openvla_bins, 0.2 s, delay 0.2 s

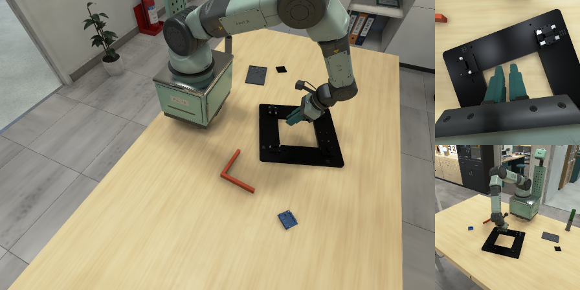R 281 -96 898, -46 39 80, 28 -79 55, 12. Camera 743, -1 -61 -79

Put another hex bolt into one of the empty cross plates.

130 99 147 116 158 129 33
